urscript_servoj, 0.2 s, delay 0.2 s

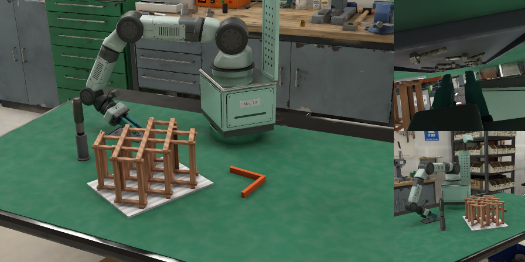R joints 23 79 -3 74 18 87 7, 358 -130 32, -62 59 -51, -69 -72 0, 18. Camera 739 1894 896, -27 -88 -40, -95 31 -3
servoj([0.4095, 1.3727, -0.0451, 1.2895, 0.3185, 1.5135, 0.1157])
rq_move(206)

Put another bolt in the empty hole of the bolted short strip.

servoj([0.4134, 1.3957, -0.0442, 1.2690, 0.3234, 1.5100, 0.1181])
rq_move(225)
